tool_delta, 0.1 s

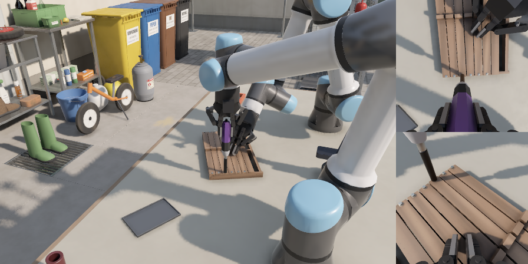R 126 642 1079, -42 78 -46, -74 0 67, 10. L 83 497 952, 0 100 0, 100 0 1, 27. Camera 1454, -1 47 88, 100 2 0

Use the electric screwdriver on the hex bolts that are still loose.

R494499508500498501500 L500500501500500500490
